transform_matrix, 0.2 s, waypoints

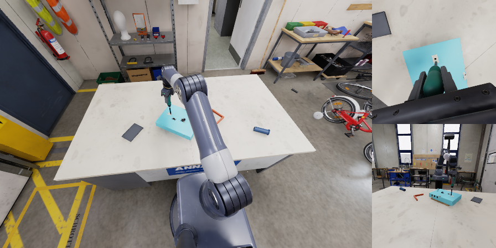R 689 207 222, 6 13 -99, 88 -48 -1, 31. Base. Head -6 54. Camera 15 147 843, 58 -6 -81, -10 -99 0
matrix: 0.475 0.878 0.055 0.689 0.869 -0.478 0.129 0.207 0.140 -0.013 -0.990 0.222; gripper: 0.031
base: 0.000 0.000 0.000
head: -0.103 0.941

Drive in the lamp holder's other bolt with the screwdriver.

matrix: 0.474 0.879 0.060 0.689 0.869 -0.478 0.131 0.207 0.144 -0.009 -0.990 0.217; gripper: 0.000
